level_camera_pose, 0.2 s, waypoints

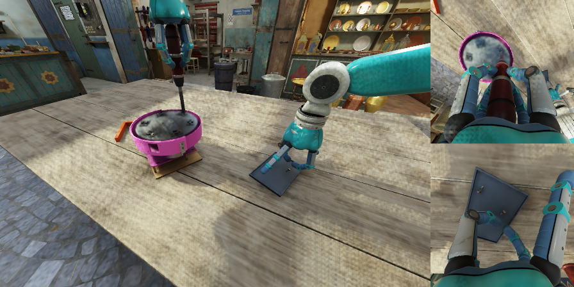R 211 285 288, 0 100 0, 39 0 -92, 8, tips 0 -10 111, 95 0 110, 0 11 111, -94 0 110. L -98 52 415, 1 100 0, 42 0 91, 23, tips 0 18 122, 19 0 122, 0 -18 122, -16 0 122. Base. Head 7 37. Camera 321, 0 60 80, 100 0 0
R553571322500600500539500408008t500500500i500500500m500500500r500500500 L476513354501600500542500591023t500500500i500500500m500500500r500500500 B500500500 E500500

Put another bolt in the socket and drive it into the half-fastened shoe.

R553571322500600500539500408007i502500498r497500498 L476514354501600500542500591008t501476485i464500473m507533476r530499480 E499500
